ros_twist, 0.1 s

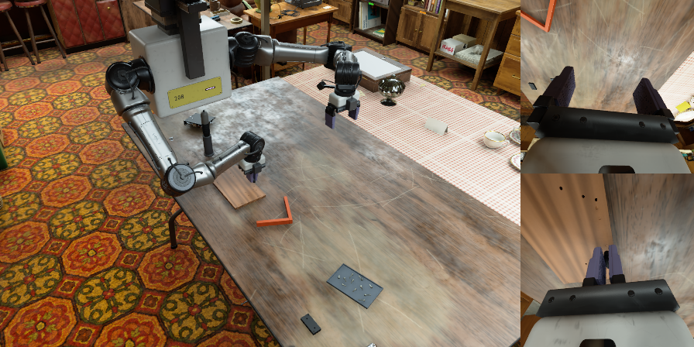R 228 136 48, -8 0 -100, 0 100 0, 9. L 447 383 340, 0 0 -100, 0 100 0, 94. Base. Camera 1358 -515 1083, -67 41 -62, 54 84 -2

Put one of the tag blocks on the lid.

right_twist: {linear: {x: 0.000, y: -0.007, z: -0.033}, angular: {x: 0.00, y: 0.00, z: 0.00}}
right_gripper: {position: 0.000}
left_twist: {linear: {x: 0.000, y: 0.000, z: 0.000}, angular: {x: 0.00, y: 0.00, z: 0.00}}
left_gripper: {position: 0.094}
cmd_vel: {linear: {x: 0.000, y: 0.000}, angular: {z: 0.00}}
